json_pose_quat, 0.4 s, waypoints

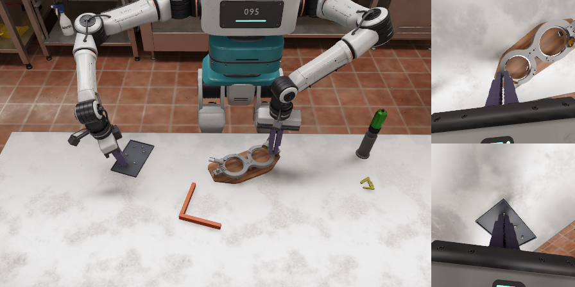R 454 -436 17, -8 19 -98, -92 -39 0, 2. L 446 75 64, 1 0 -100, -12 -99 0, 5. Base. Camera 1245 -138 984, -67 2 -74, 2 100 0
{"right": {"position": [0.454, -0.436, 0.017], "rotation": [0.059, -0.828, 0.551, 0.088], "gripper": 0.002}, "left": {"position": [0.446, 0.075, 0.064], "rotation": [0.001, -0.998, 0.059, -0.004], "gripper": 0.005}, "base": [0.000, 0.000, 0.000]}

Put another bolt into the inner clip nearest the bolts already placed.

{"right": {"rotation": [0.059, -0.828, 0.550, 0.089], "gripper": 0.000}, "left": {"position": [0.447, 0.075, 0.060], "gripper": 0.006}}
